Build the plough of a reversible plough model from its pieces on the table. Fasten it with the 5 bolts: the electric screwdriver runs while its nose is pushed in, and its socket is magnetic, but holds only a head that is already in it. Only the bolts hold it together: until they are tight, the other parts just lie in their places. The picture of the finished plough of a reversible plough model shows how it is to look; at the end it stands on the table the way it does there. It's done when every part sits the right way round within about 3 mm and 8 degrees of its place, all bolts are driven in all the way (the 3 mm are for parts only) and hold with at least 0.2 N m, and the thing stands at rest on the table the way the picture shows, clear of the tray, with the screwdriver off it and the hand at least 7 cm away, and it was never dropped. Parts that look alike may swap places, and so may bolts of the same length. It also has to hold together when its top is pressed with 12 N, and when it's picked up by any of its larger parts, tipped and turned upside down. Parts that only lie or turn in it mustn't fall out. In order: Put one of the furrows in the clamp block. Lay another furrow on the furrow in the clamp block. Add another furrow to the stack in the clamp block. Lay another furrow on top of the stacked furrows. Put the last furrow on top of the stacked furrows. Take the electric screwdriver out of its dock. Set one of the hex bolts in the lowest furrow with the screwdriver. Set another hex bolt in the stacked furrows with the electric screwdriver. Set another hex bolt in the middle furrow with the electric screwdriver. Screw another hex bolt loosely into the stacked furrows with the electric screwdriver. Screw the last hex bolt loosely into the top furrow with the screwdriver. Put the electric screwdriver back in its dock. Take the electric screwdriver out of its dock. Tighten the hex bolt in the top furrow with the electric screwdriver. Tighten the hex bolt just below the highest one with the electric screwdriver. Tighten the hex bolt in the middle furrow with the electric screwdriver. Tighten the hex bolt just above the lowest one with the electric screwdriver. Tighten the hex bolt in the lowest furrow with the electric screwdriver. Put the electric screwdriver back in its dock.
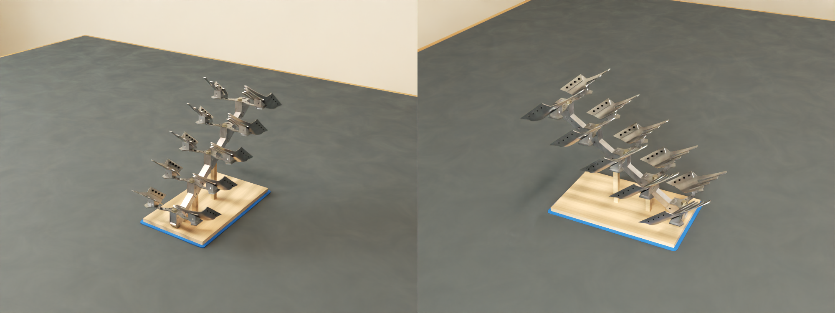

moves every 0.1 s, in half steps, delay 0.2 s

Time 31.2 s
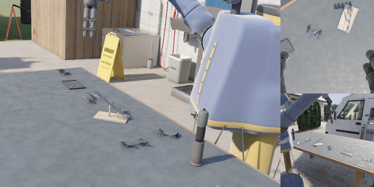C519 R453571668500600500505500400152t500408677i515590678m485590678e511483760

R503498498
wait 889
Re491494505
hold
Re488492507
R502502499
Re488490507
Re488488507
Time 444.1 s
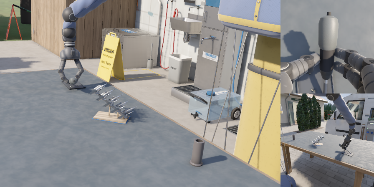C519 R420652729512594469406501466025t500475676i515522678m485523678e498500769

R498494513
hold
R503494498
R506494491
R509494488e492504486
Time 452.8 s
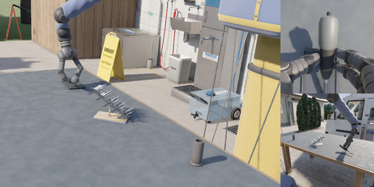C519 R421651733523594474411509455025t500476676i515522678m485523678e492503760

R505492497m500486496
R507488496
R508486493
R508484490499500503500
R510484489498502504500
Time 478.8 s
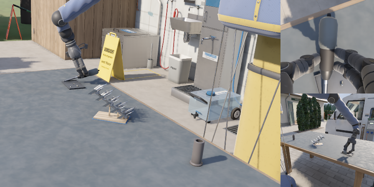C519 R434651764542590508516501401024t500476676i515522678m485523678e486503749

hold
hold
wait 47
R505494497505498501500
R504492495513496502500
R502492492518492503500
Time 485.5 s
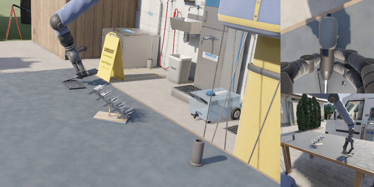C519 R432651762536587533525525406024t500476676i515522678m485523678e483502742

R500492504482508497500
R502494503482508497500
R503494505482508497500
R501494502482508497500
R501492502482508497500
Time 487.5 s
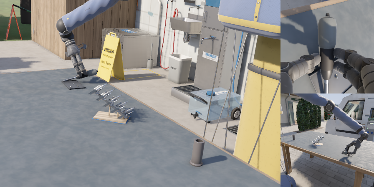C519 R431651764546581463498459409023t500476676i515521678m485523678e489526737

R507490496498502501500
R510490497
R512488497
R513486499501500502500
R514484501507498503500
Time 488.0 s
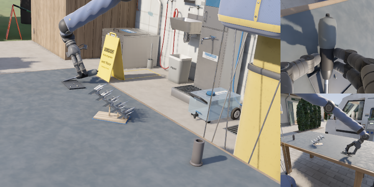C519 R432651764546580460497457410023t500476676i515521678m485523678e489524739

R515482498514496503500
R513482494518494503500
R511486491521492504500
R510490489521492504500
R513490490520492502500
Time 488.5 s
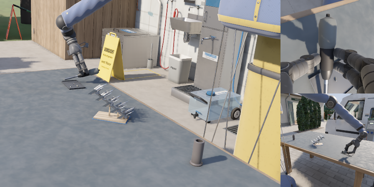C519 R433649763545586475503470405023t500476676i515521678m485523677e486513742

R515490491522492501500
R516490488522492501500
R516490488520492502500
R512490488519492505500
R509490488519492505500
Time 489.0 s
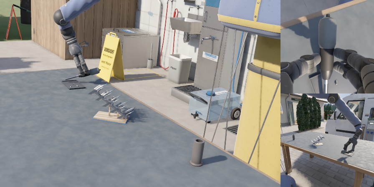C519 R435648762544589494510488401023t500476676i515521678m485523677e486502750

R508490490518494503500
R508492493513496502500
hold
hold
hold
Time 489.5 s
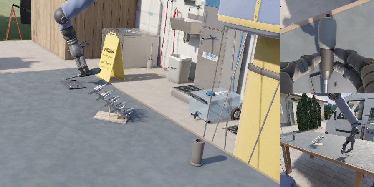C519 R436647760542591507516501401023t500476676i515521678m485523677e487497753

hold
hold
hold
hold
hold
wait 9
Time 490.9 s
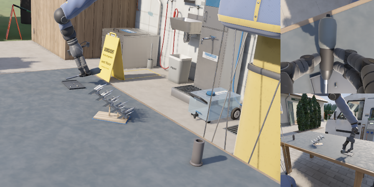C519 R436647760542591507515501401023t500476676i515521678m485523677e487497753

hold
Rm500485495
hold
hold
hold
Ri500484494
Rt500520492
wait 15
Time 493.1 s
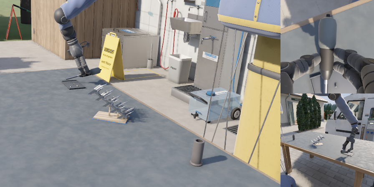C519 R436647760542591507515501401023t500476676i515521678m485523677e487497753

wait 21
R503492498
R503484489500502500500
R501478471501506502500
R495484438504512507500
R492494405503518510500
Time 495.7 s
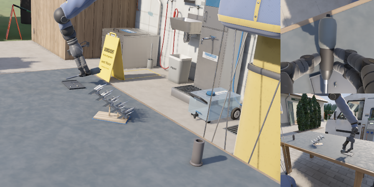C519 R436646757541591507513501401023t500476676i515521678m485523677e487496754

R488500383502522511500
R485502374502526511500e485510467
R482504370503526512500
R480502370503526512500
R479500372500526512500
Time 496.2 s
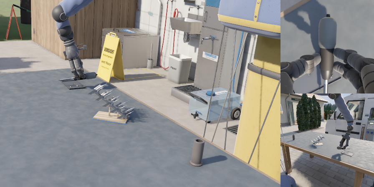C519 R431647730534594503495505400023t500476676i515521678m485523677e485495750

R477498373498526513500
R476500375499526510500
R473500374499526510500e479524438
R473500374497526511500
R474502387497524511500
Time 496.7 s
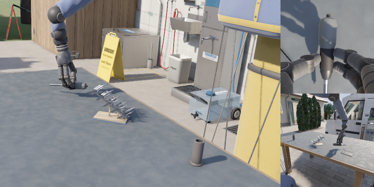C519 R423649695524597497470505405023t500476676i515521678m485523677e481500739

R480516412498520508500
R486526438499514505500
R494530471
R500524493e499520471
hold
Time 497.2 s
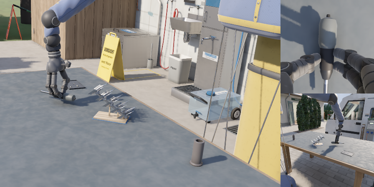C519 R417654670516598493453502412023t500476676i515521678m485523677e478507727

hold
R504494502
hold
hold
hold
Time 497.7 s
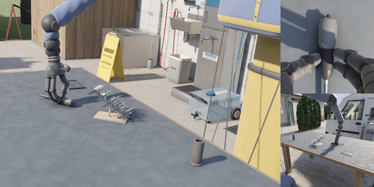C519 R417657670516598493453501412023t500476676i515521678m485523677e478507726

hold
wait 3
R502494499
hold
hold
hold
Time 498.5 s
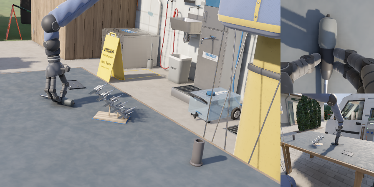C519 R417657670516598493453501412023t500476676i515521678m485523677e478507726

hold
hold
hold
hold
hold
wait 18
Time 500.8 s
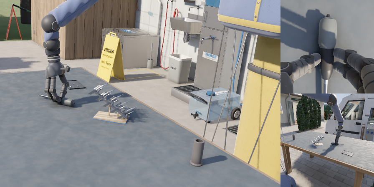C519 R417657670516598493453501412023t500476676i515521678m485523677e478507726

hold
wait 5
R504496500
R504500500
R503502501
R503500501
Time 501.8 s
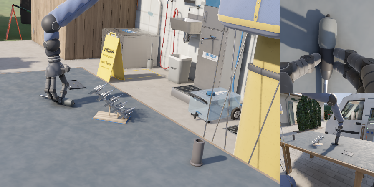C519 R417658670516598493453501412023t500476676i515521678m485523677e478508726

R503500501499500498500
R503494501500500500500i500485494
hold
hold
hold
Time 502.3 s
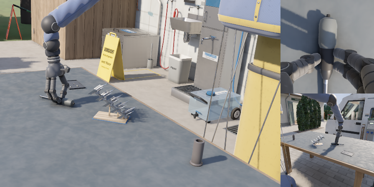C519 R417658670516598493453501412023t500476676i515521678m485523677e478508726

hold
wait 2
Rt500515494i500489496m500489496
Rt500505498i500496499m500496499
Rt500499500i500501500m500501500
Rt500498500i500502500m500502500
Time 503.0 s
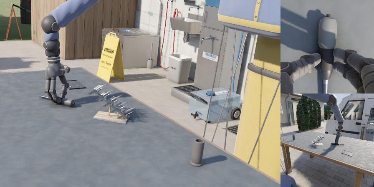C519 R417658670516598493453501412023t500476676i515521678m485523677e478508726

Rt500497500i500503500m500503500
Rt500496500i500504500m500504500
Rt500488500i500513500m500512500
Rt500488500i500514500m500512500
hold
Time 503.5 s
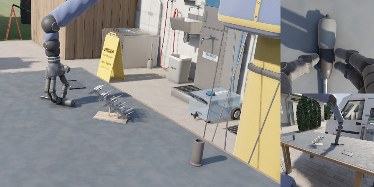C519 R417658670516598493453501412037t500469677i515527678m485529678e478508726

hold
hold
hold
hold
hold
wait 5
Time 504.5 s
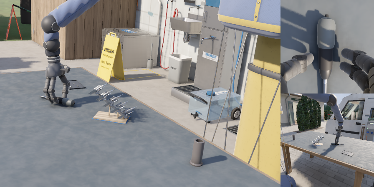C519 R417658670516598493453501412055t500460676i515538678m485538678e478508726

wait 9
R504496500499500503500
R504498500501500506500
R505498501502500508500
R506498499503500510500
R505498497505500509500
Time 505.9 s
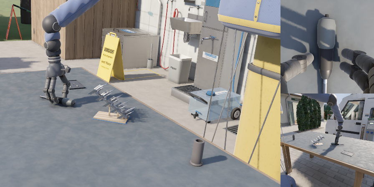C519 R417658670513599493453500412055t500460676i515538678m485538678e479508728

R505498497504498507500
R503498501502498508500
R504500502502498508500
R505500501505500509500
R504498500505500509500
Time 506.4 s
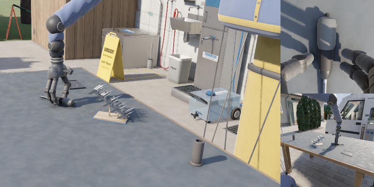C519 R417659670505600497454500411055t500460676i515538678m485538678e479507731

R503498498502498508500
R504498500502498508500
R506500499505500509500
R506500499505500509500
R505498497502498508500
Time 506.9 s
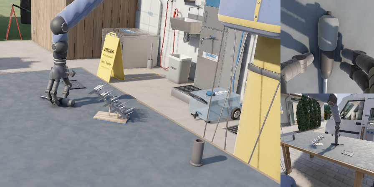C519 R417660671499600501455500411055t500460676i515538678m485538678e480507732

R503498498501498506500
R503498501502500503500
R503496501501500502500
hold
hold
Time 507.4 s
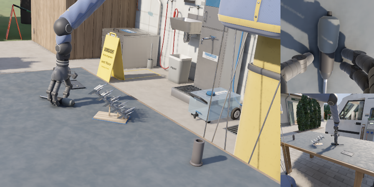C519 R417660671493600503455500411055t500460676i515538678m485538678e480507733

Rt500504500i500496500m500496500
Rt500505500i500495500
Rt500505500m500496500
Rt500505500i500495500m500496500
Rt500505500i500495500m500496500
Rt500505500i500495500m500496500
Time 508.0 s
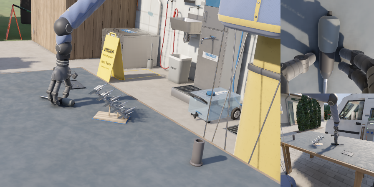C519 R417660671493600503455500410045t500466677i515533678m485534678e480507733

Rt500505500i500495500m500496500
Rt500505500i500495500m500496500
Rt500505500i500495500m500496500
Rt500505500i500495500m500496500
Rt500499500i500496500m500496500
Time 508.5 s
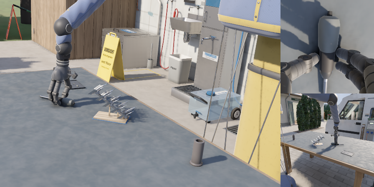C519 R417660671493600503455500410030t500473677i515525678m485527678e480507733

Rt500499500i500501500m500496500
Ri500501500m500496501
Rt500502499i500499499m500501500
Rt500510497i500492498m500495498
Rt500517494i500486496m500489496
Rt500522492i500483495m500484495
Rt500520492
